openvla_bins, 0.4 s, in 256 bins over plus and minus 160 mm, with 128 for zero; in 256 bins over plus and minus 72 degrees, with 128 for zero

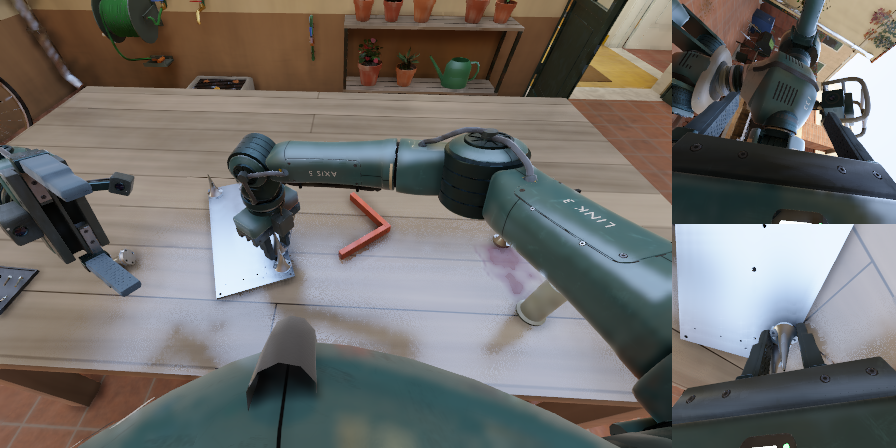R -117 45 585, 1 66 75, 60 -61 53, 32. L -225 18 283, 84 37 -40, 5 -79 -61, 110. Base. Camera 497, 0 -66 -75

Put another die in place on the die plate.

128 132 133 128 128 128 59 128 128 128 128 128 128 255 128 128 128
